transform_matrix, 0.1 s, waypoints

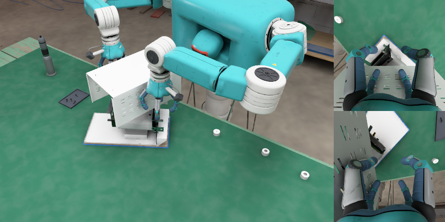R 425 -164 206, 0 7 -100, -74 -68 -4, 70, tips 0 -42 123, 41 0 123, 0 41 123, -41 0 123. L 432 91 205, -1 -6 -100, 73 68 -5, 70, tips 0 42 123, 41 0 123, 0 -42 123, -42 0 123. Base. Camera 906 674 848, -49 -57 -66, -75 66 0
right matrix: 0.677 -0.736 -0.004 0.425 -0.734 -0.676 0.069 -0.164 -0.054 -0.044 -0.998 0.206; gripper: 0.070; thumb: 0.000 -0.042 0.123; index: 0.041 0.000 0.123; middle: 0.000 0.041 0.123; ring: -0.041 0.000 0.123
left matrix: -0.686 0.728 -0.007 0.432 0.727 0.684 -0.064 0.091 -0.042 -0.049 -0.998 0.205; gripper: 0.070; thumb: 0.000 0.042 0.123; index: 0.041 0.000 0.123; middle: 0.000 -0.042 0.123; ring: -0.042 0.000 0.123
base: 0.000 0.000 0.000

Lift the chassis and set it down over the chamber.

right matrix: 0.688 -0.726 0.001 0.423 -0.725 -0.687 0.047 -0.157 -0.034 -0.033 -0.999 0.208; gripper: 0.073; thumb: 0.000 -0.044 0.123; ring: -0.049 0.000 0.123
left matrix: -0.687 0.726 0.000 0.430 0.725 0.686 -0.053 0.080 -0.038 -0.036 -0.999 0.209; gripper: 0.078; middle: 0.000 -0.050 0.122; ring: -0.048 0.000 0.122
base: 0.002 0.003 -0.046
